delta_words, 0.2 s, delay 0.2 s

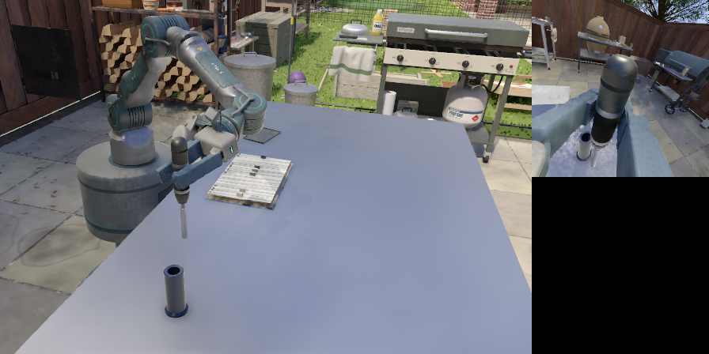R -178 387 753, -61 27 -74, -77 1 64, 26. Base. Camera 668, 2 45 89, 100 -4 0

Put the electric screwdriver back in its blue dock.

R left 9 near 72 cw 5 close 26
